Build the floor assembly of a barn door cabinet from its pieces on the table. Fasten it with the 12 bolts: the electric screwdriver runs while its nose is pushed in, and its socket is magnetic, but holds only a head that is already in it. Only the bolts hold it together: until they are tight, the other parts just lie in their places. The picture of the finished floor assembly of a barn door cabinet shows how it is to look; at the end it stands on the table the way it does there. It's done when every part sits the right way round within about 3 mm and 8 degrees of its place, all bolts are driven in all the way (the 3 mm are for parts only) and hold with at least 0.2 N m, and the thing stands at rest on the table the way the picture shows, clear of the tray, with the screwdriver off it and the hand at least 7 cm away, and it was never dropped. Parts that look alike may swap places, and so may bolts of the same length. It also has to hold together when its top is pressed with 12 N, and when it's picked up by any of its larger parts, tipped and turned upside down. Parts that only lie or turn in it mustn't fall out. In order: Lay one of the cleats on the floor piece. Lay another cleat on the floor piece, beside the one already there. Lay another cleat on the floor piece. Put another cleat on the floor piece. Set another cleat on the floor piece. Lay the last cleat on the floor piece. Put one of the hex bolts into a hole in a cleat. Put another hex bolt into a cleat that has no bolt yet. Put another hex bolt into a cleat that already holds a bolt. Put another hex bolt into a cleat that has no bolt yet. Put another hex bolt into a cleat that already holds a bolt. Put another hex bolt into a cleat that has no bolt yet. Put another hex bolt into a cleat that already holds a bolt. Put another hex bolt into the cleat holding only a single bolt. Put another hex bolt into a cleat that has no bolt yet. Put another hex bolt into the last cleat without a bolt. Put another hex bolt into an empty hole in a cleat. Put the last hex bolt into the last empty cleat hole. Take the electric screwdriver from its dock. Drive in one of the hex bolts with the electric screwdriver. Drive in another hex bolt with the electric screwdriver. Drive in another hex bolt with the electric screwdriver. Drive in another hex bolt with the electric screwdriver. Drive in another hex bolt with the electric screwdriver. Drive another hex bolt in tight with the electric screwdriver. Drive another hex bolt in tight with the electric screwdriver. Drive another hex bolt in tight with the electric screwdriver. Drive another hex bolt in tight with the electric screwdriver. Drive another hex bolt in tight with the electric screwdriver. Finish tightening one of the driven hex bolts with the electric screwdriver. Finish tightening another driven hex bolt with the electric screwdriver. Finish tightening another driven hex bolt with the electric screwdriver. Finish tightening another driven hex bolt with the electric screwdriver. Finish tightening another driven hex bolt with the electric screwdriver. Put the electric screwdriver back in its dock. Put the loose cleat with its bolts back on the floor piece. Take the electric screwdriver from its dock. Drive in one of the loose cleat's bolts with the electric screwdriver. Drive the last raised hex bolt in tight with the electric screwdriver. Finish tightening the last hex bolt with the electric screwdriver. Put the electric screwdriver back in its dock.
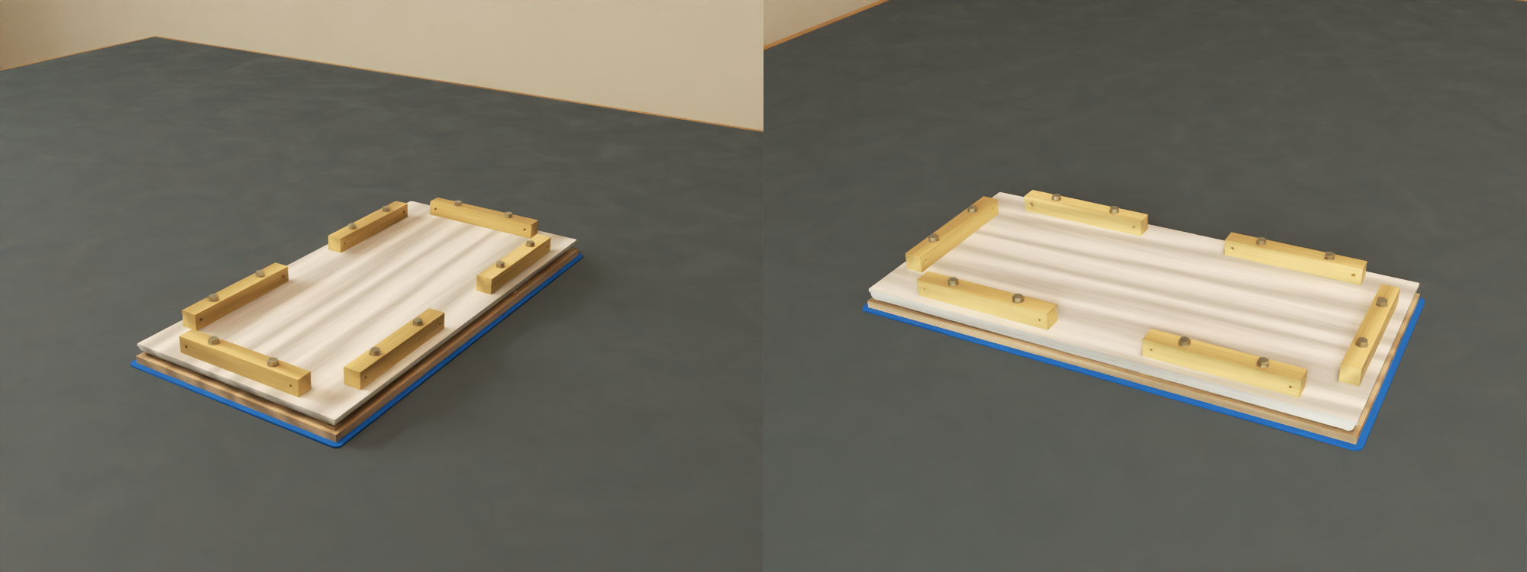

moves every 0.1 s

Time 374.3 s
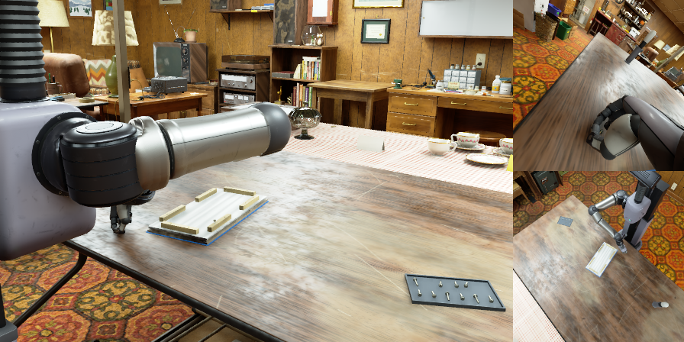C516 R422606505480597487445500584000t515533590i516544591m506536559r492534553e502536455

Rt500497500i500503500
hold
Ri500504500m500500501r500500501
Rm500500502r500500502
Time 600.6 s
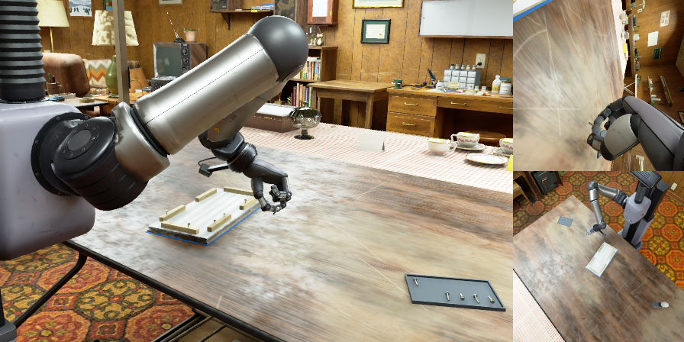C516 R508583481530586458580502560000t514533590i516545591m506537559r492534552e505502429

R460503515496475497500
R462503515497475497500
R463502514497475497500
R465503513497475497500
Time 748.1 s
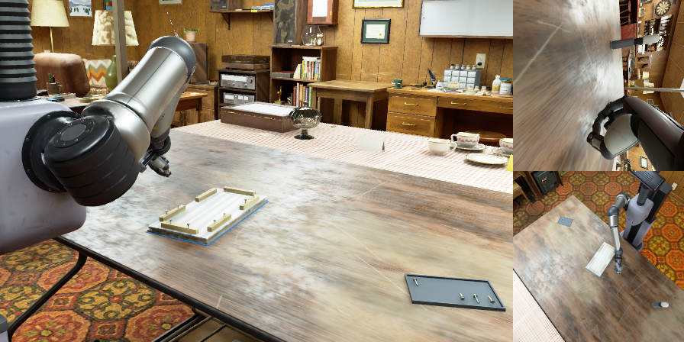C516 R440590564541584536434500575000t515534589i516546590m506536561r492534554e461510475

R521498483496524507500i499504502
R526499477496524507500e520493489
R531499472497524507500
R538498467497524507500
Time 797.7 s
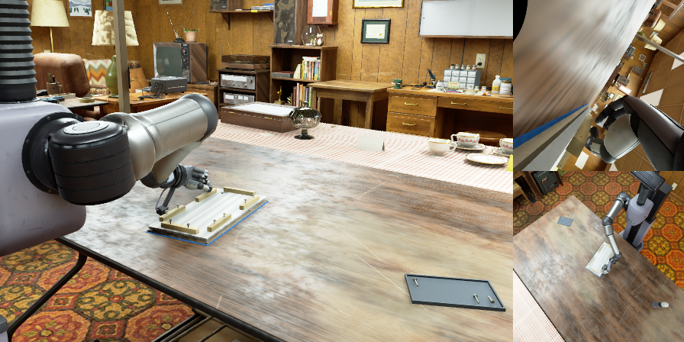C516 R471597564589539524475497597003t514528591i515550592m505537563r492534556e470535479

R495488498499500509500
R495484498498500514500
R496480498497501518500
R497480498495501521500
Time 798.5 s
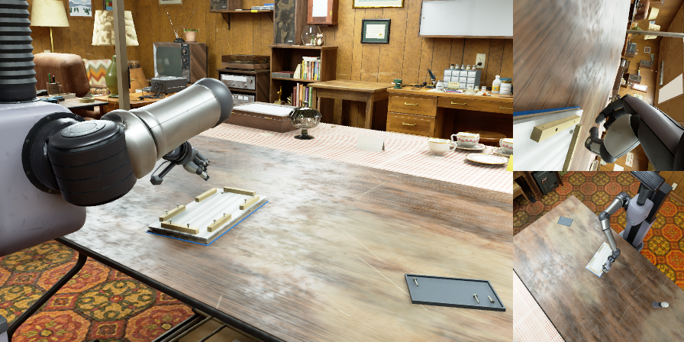C516 R468590563570570517479497598003t514528591i515550592m505537563r492534556e478528474

R500497500494503517500
R500498500495502513500
hold
R499499500498501504500
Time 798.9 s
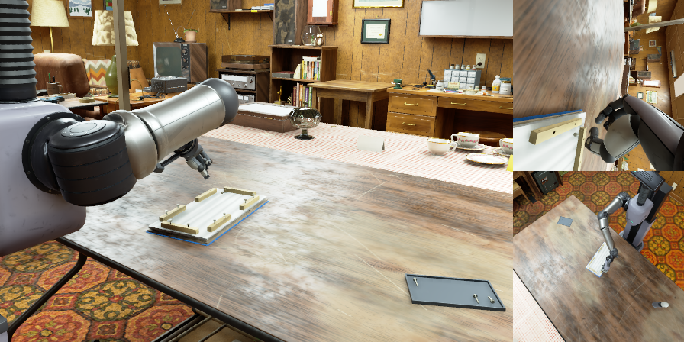C516 R468590563558581511482500598003t514528591i515550592m505537563r492534556e480528473

hold
hold
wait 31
R500500500
R500501500
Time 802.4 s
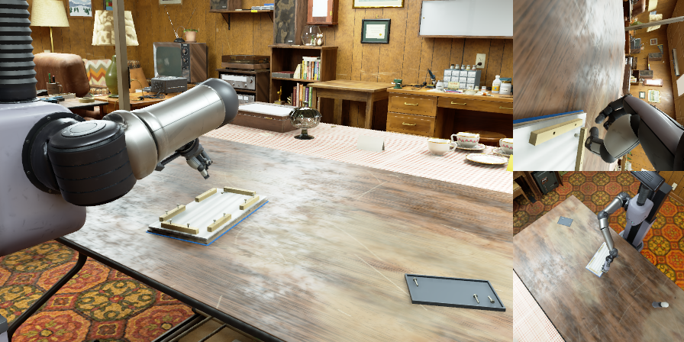C516 R468590563557582510482500598003t514528591i515550592m505537563r492534556e480528473

hold
R499501500
hold
hold
hold
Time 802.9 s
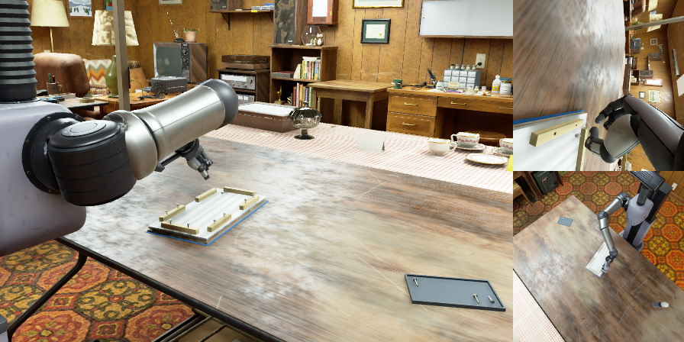C516 R468590563557582510482500598003t514528591i515550592m505537563r492534556e480528473

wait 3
Ri500499500
Rt500504496i499501506
Rt501507488i499496511
Rt502507484i500491510
Rt503505483i500490506
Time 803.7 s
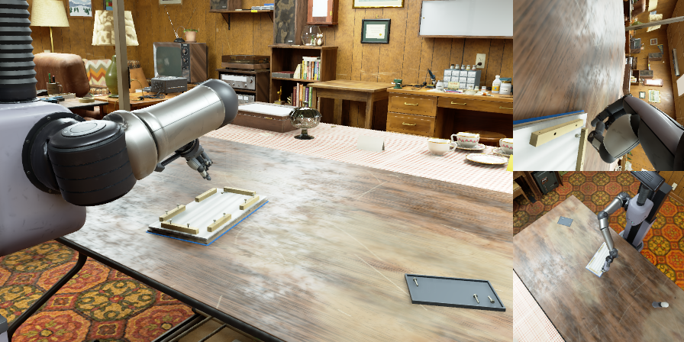C516 R468590563557582510482500598000t516536577i514546604m505537563r492534556e480528473

hold
Rt501501494i500496500
Rt500500497i500497499
Rt500500498
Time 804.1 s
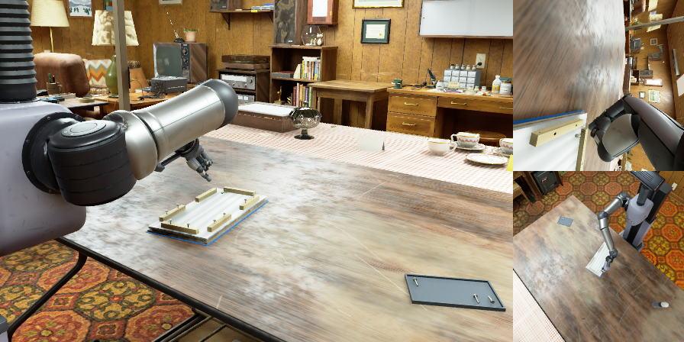C516 R468590563557582510482500598000t518537569i514541605m505537563r492534556e480528473

Ri500499500
hold
hold
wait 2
R500498500500501502500
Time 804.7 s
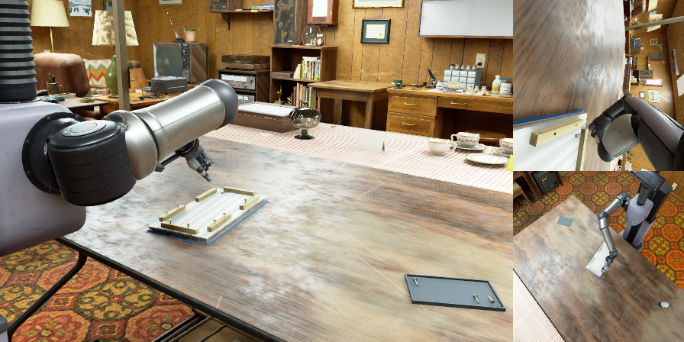C516 R468590563557582510482500598000t518537568i514540605m505537563r492534556e480528473

R501496500499502504500
R503493502499504509500
R506491503498506513500
R509491505498509517500
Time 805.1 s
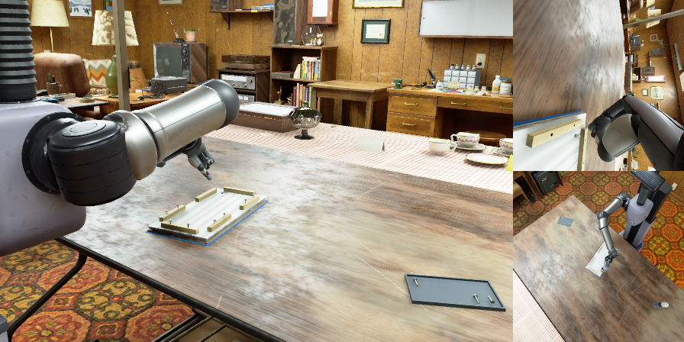C516 R469589563551586507486500599000t518537568i514540605m505537563r492534556e480528472

R511492506498510519500
R512495507499510520500
R513498507499510520500
R513501507500510520500
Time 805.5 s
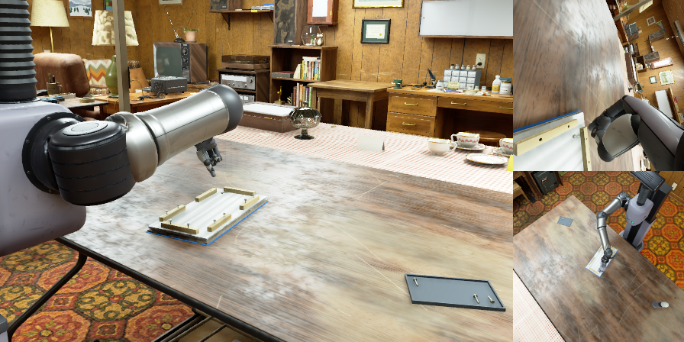C516 R472588565532595501496500600000t518537568i514540605m505537563r492534556e482531472

R513504506500510520500
R512506505501510520500
R511507504501510519500
R508506503501508516500
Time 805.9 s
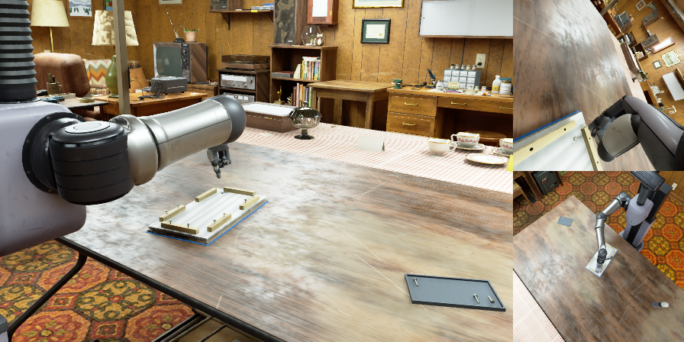C516 R475590567511599499507500600000t518537568i514540605m505537563r492534556e483535471

R505505502501506512500
R502503501501504507500
hold
hold
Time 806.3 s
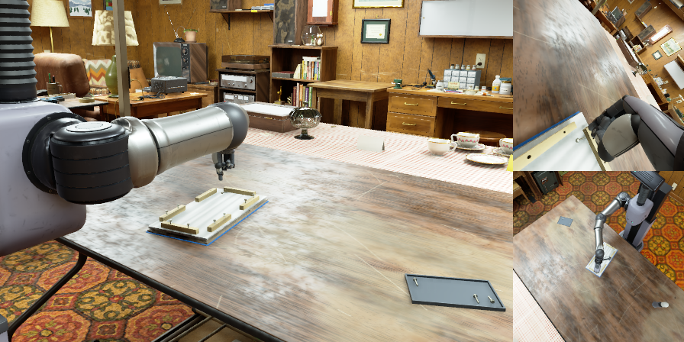C516 R476591568501600500513500599000t518537568i514540605m505537563r492534556e484538471

hold
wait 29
R500500499
R500505499
R499511499
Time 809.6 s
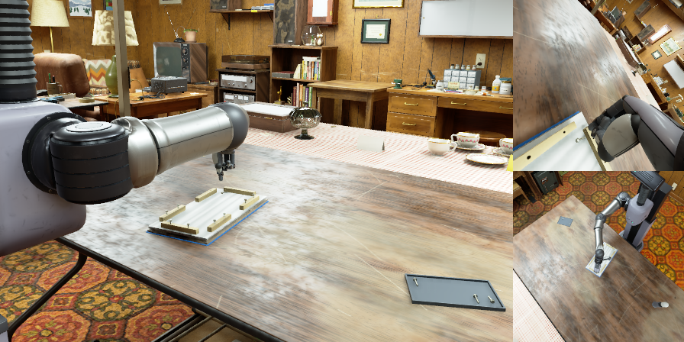C516 R476592568501600500513500599000t518537568i514540605m505537563r492534556e484538471

R499515499
R498516499
R499514498
R499511498
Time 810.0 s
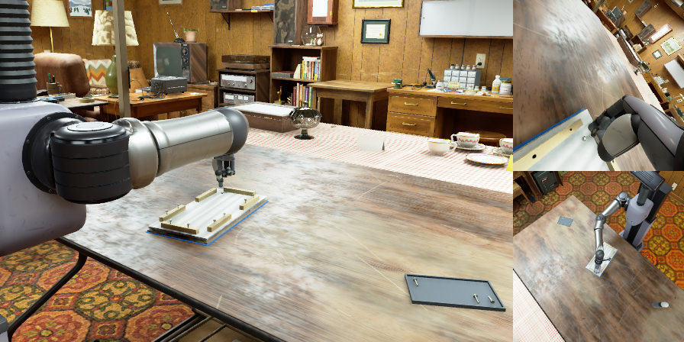C516 R476596567500600500513500599000t518537568i514540605m505537563r492534556e484540471

R500509499
R501507499
R502504498
R504501497
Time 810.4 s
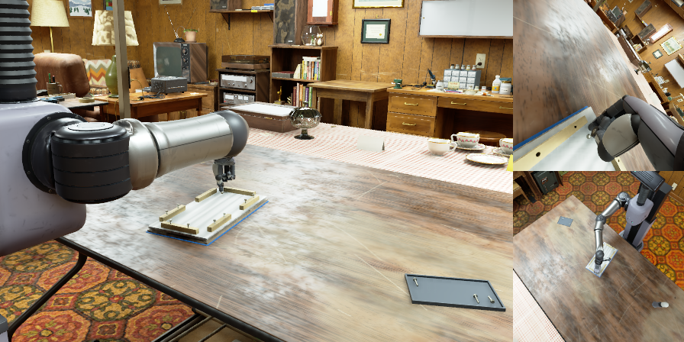C516 R476599567500600500513500599000t518537568i514540605m505537563r492534556e484541471

R505500495
R505500493
R505500492
R505500492
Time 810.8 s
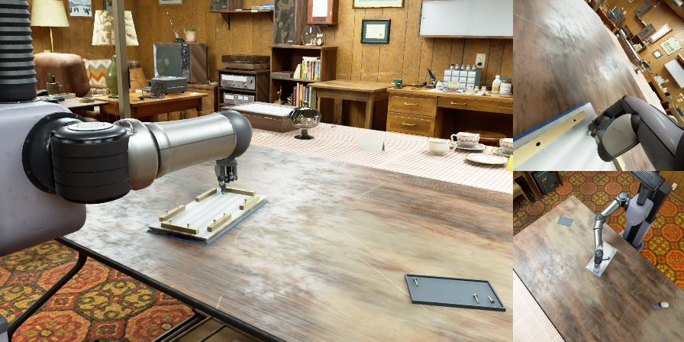C516 R478599566501600500513500599000t518537568i514540605m505537563r492534556e486541470

R505499492
R504499492
R504499492
R504499491e509502492
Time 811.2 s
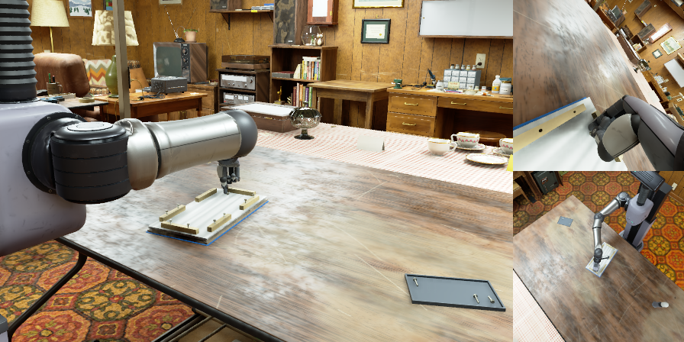C516 R480599563501600500513500599000t518537568i514540605m505537563r492534556e489540468

R505499491
R505499491
R504499491
R504499490
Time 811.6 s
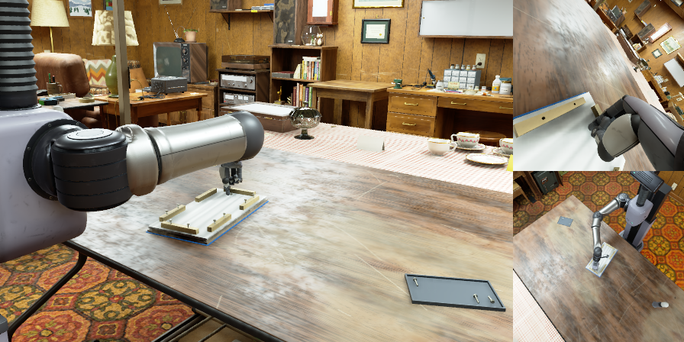C516 R481599560500600500513500599000t518537568i514540605m505537563r492534556e492541465

R503500490
R503499491
R503497493
R501494494
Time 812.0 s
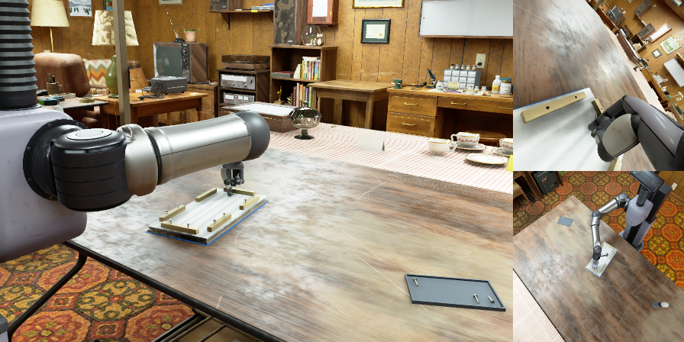C516 R482599558501600500513500599000t518537568i514540605m505537563r492534556e494540463

R501488496
R500484497
R499478499
R499476499
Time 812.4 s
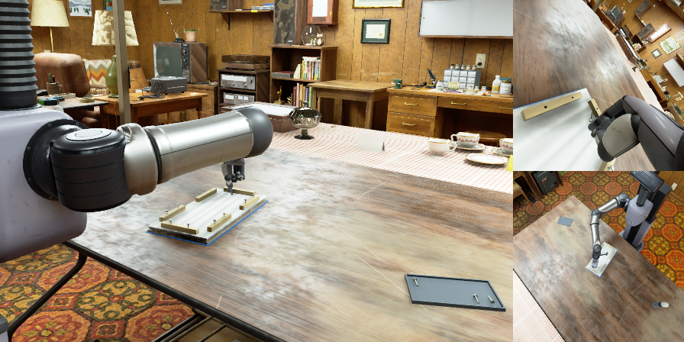C516 R483596557500600500513500599000t518537568i514540605m505537563r492534556e495538461

R499481500
hold
hold
hold
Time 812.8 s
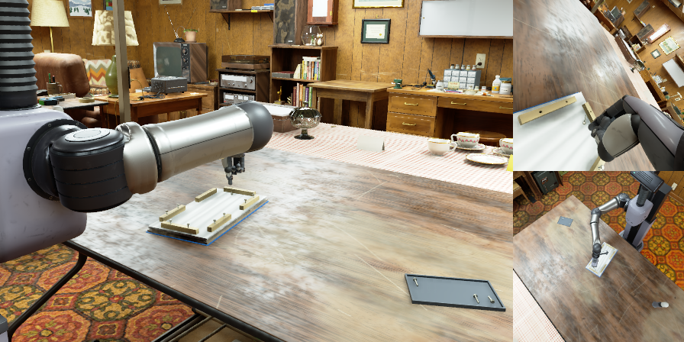C516 R483591557500600500513500599000t518537568i514540605m505537563r492534556e495536461

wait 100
R499500499
hold
R500502499
R499502500
R499502500
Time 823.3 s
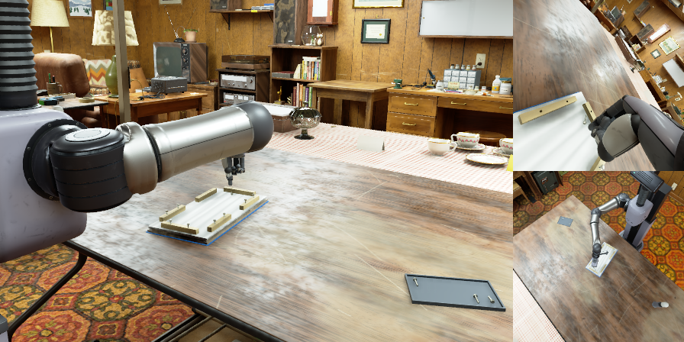C516 R483591557500600500513500599000t518537568i514540605m505537563r492534556e495536461

hold
hold
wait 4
Rt500500502i499504501
Rt499498516i498516503
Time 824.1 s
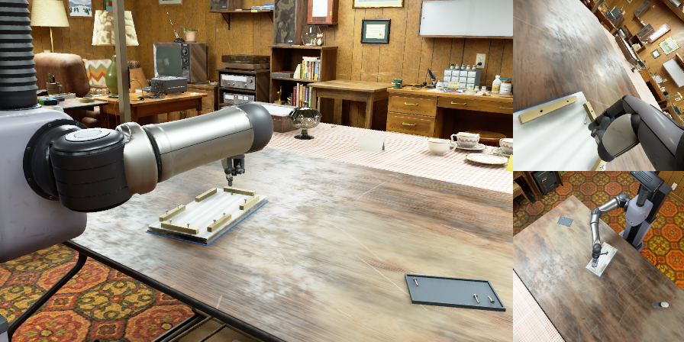C516 R483592557500600500513500599000t518537568i514541605m505537563r492534556e495536461

Rt497482533i498533503
Rt496462533i499540499
Rt497459520i500533496
Rt498471505
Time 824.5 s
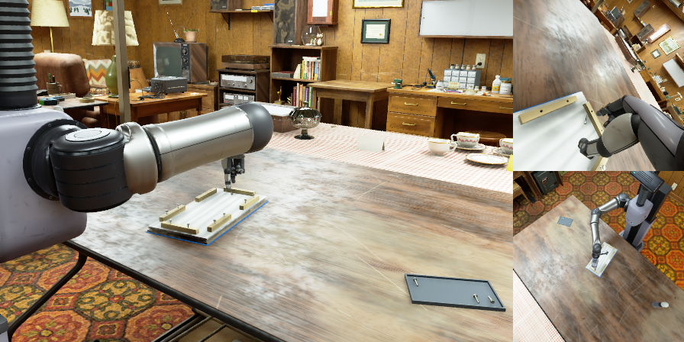C516 R483592557500600500513500599041t514505605i512580606m505537563r492534556e495536461

Rt499485498
Rt499493498
hold
B500503500
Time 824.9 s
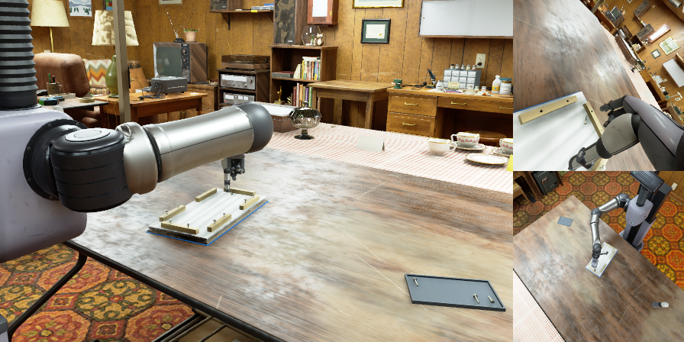C516 R483592557500600500513500599060t513490603i512589604m505537563r492534556e495536461

Rt500499500 B500513500
B500529500
B500544499
B500553499
